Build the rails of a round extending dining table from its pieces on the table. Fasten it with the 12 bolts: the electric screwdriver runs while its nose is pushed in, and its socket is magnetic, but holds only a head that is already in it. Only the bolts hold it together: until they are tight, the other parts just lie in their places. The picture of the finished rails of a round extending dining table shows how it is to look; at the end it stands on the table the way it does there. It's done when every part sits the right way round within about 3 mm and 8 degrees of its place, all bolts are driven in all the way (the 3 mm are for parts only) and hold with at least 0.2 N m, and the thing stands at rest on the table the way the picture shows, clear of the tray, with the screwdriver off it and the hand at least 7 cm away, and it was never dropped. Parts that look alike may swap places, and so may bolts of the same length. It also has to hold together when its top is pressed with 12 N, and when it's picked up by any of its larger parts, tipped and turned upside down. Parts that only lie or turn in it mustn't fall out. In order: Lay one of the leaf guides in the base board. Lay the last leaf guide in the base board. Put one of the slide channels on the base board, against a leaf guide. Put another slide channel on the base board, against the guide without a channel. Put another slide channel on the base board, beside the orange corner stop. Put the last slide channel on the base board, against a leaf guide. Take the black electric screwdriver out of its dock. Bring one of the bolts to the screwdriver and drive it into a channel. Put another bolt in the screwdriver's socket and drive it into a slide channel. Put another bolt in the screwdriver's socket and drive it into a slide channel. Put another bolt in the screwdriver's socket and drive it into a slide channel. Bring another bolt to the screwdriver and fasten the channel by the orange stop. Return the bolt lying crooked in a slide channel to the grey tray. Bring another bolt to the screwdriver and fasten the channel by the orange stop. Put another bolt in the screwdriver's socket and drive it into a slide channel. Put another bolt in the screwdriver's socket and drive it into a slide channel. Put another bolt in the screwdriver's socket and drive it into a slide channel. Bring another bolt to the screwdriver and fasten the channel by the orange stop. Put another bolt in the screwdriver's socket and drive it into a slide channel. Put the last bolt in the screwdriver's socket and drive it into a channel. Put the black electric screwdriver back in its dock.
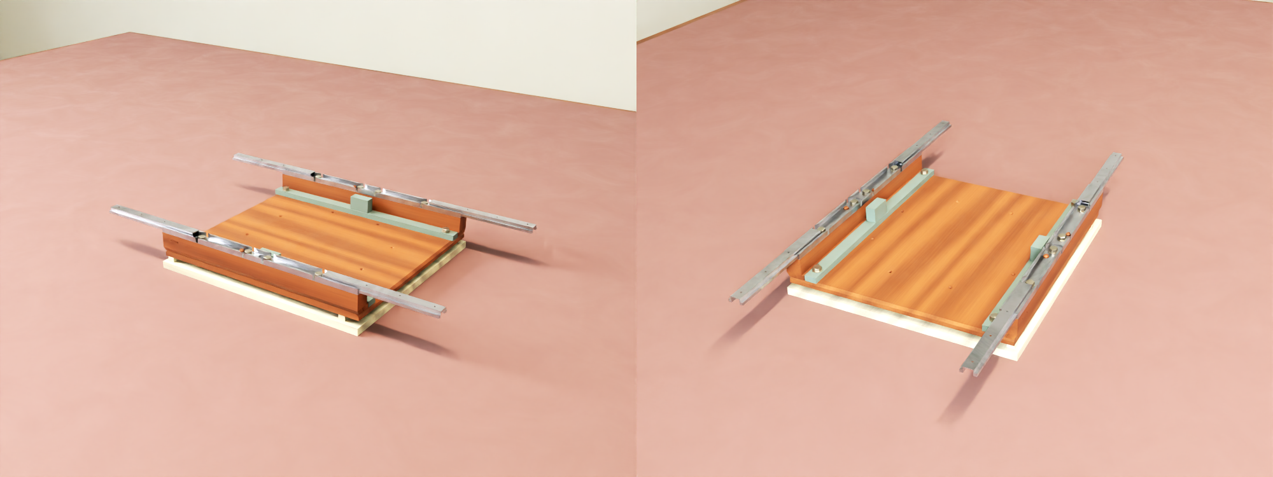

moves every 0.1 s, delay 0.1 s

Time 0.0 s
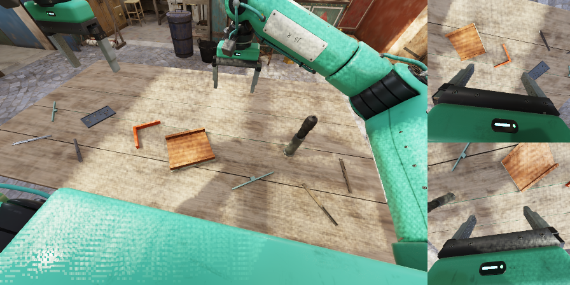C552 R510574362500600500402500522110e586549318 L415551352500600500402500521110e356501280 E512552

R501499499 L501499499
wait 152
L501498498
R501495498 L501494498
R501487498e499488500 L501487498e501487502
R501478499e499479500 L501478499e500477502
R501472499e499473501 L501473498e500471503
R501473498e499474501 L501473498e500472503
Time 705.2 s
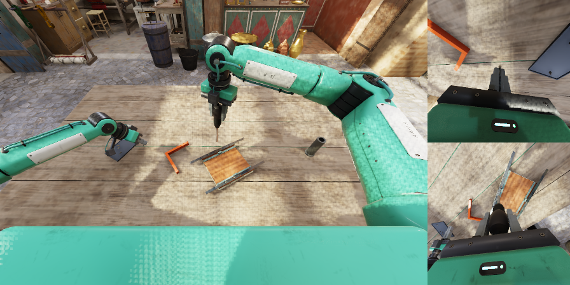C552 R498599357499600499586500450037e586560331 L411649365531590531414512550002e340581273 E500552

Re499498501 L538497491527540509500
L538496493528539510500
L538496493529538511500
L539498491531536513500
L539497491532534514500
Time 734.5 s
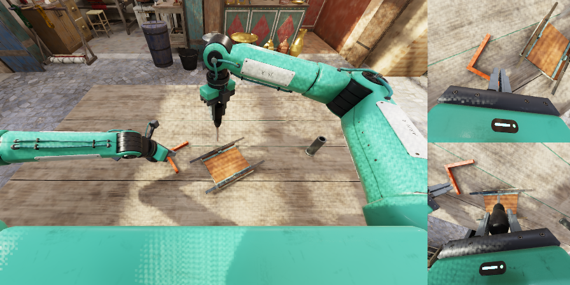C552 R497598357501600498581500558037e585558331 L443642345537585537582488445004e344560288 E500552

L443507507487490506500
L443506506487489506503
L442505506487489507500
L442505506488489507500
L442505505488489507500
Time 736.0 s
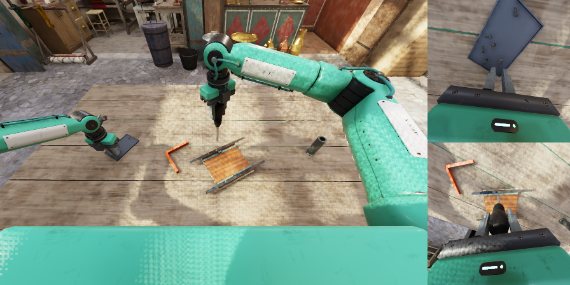C552 R498598357501600498581500558037e585558331 L373656354501600500600499493015e339558277 E500552

hold
hold
hold
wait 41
L501501502500500500503
L501506506500501500500
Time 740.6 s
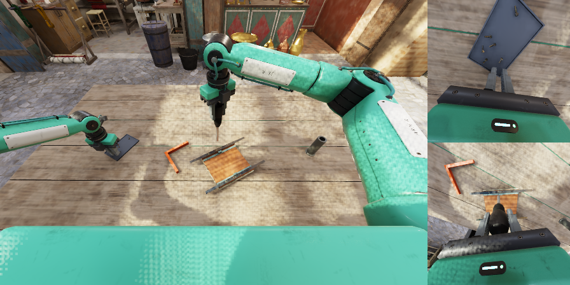C552 R498598357501600498581500558037e585558331 L373656354500600500600500493012e339558278 E500552

L502510508500502500495
L502510505
L502507502
L501504500
hold
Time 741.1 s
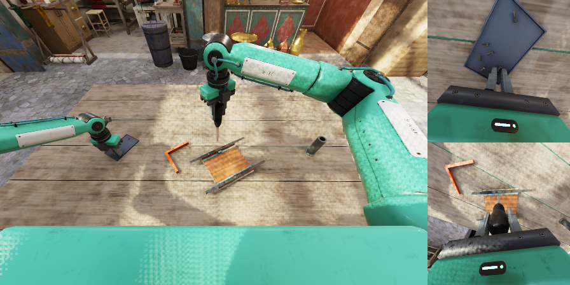C552 R498598357501600498581500558037e585558331 L374661357500600500600500491010e341559282 E500552

hold
L501499499500500500490
hold
hold
hold
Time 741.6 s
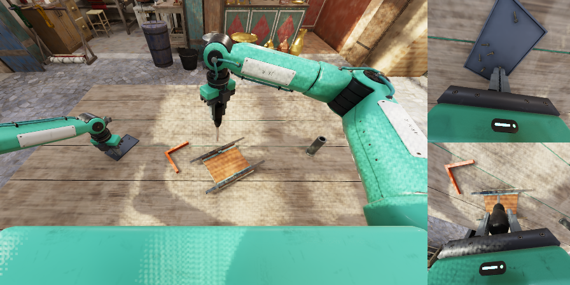C552 R498598357501600498581500558037e585558331 L373661357500600500600500492002e341559282 E500552

hold
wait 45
R501498499500501500500 L501498499
R504498501500508500500 L501489499
R508498503501516500500 L503479500501500500500
R514498504501527500500 L516471500503502497500
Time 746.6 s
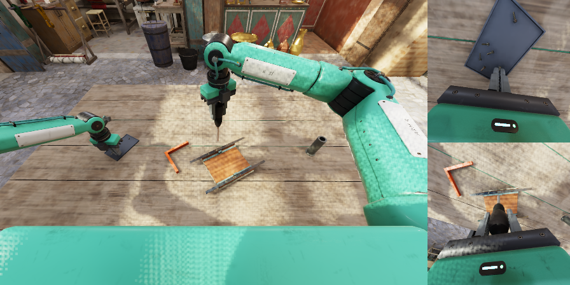C552 R498598358501600498586500552037e585558331 L374659357500600500600500492002e341559281 E500552

R518497506501535500500 L532468500506505494500
R519497508501539500500 L546476500510507491500e497495493
R518497508501539500500 L555488499513508489500
R518498508500539500500 L558496499514509488500
R518498508500538500500 L559499498514509488500
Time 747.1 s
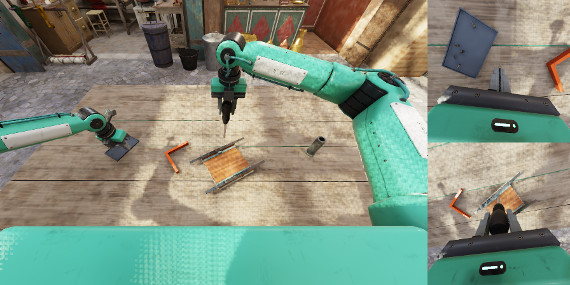C552 R508598363500600498598500482037e593558329 L397648357517597517597487478002e339558277 E500552

R514498506500531500500 L560498498515509488500e503505507
R510498504501522500500 L561496498516509489500
R506498501501512500500 L562495499516508490500
R503498500500505500500 L562495500517508490500
L560496501517508490500
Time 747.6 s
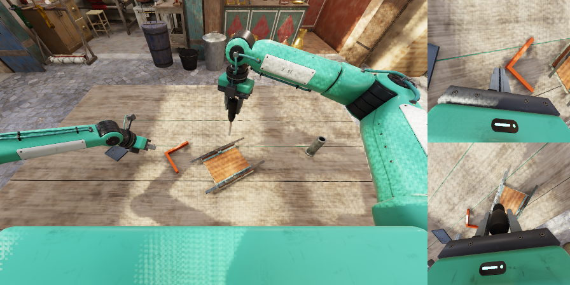C552 R512598365500600499586500449037e596558327 L425647357537586536589479461002e340561280 E500552

L560497501517508490500
L561497499518507491500
L561496498518507491500
L560495498519506491500
L559495499519506492500
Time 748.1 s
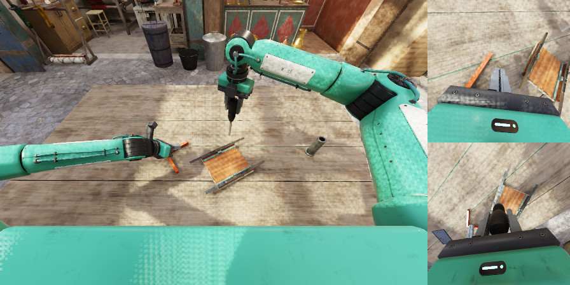C552 R512598365500600499586499449037e596558327 L456645356555564553579480442002e346575288 E500552

L559494499519505492500
L558494499519504492500
L558495498520503492500
L556496498520503493500
L553496500518503494500
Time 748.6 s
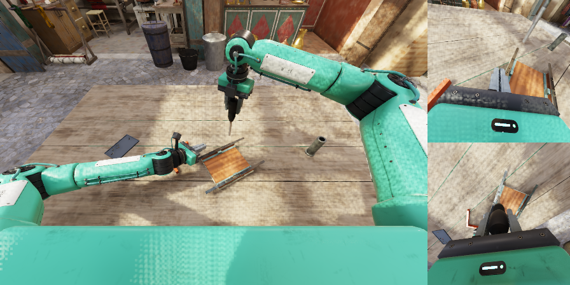C552 R512598365500600499586499449037e596558327 L486643356567536565572491431002e360604292 E500552

L550496502515502495500
L541496508510501497500
L533496515506500498500
L524497518
L517498516
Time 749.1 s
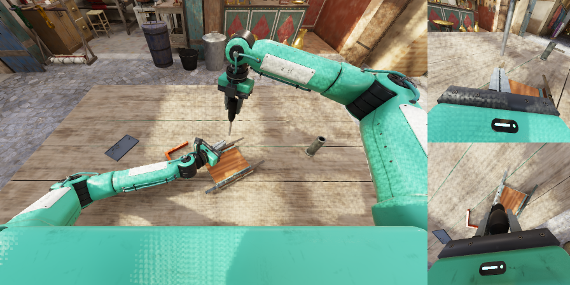C552 R512598365500600499586499449037e595558327 L508641360571518568569500428002e379623293 E500552

L510499510
L506499505
hold
L500499500
hold
hold
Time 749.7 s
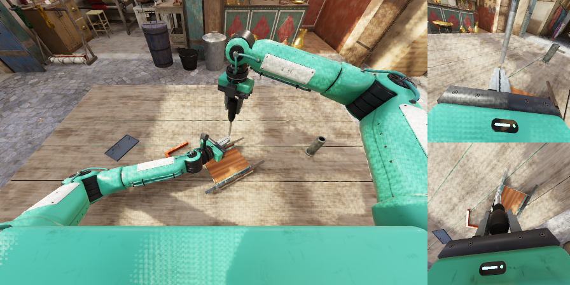C552 R512598365500600499586499449037e595558327 L512641365571518568570500428002e385624298 E500552

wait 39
L501497499
L502494499
L502492499
L501493500
L500495500
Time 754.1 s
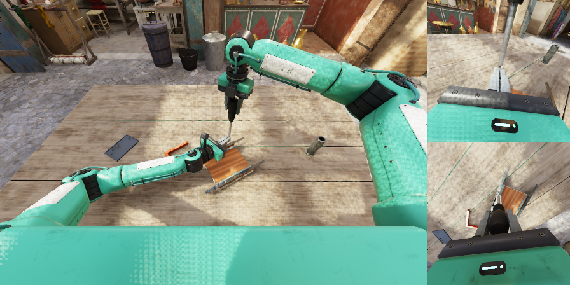C552 R512598365500600499586499449037e595558327 L512639365571518568570500428002e385623299 E500552

L499497499
hold
L500497498
L501498499
hold
